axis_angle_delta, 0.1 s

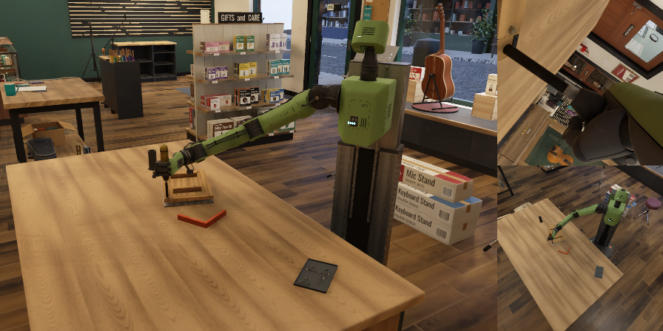R 556 -677 152, 65 -76 -5, 76 65 -4, 0, tips 35 64 102, 20 38 67, 6 36 68, -10 34 61. Base. Camera 1730 434 750, -82 -46 -34, -50 87 1

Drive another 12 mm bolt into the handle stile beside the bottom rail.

position: -0.1 0.0 -0.2; rotation: 0.44 0.76 -0.48 0.2; thumb: -0.1 0.1 -0.1; index: 0.1 0.9 -1.1; middle: 0.0 0.8 -0.7; ring: -0.1 0.8 -0.7
base: 0.0 0.0 0.0
